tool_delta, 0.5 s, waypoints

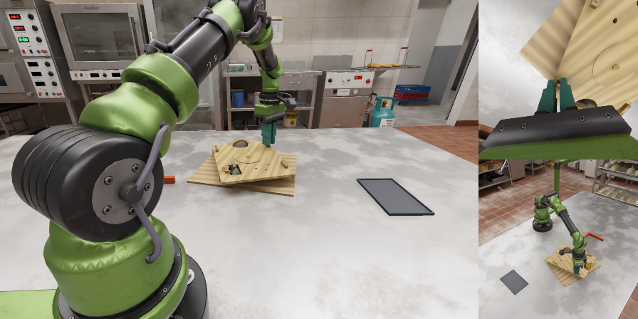R 94 255 687, 0 100 0, -73 0 -69, 12. Camera 314, -1 43 90, 100 1 0

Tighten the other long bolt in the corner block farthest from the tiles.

R499501501
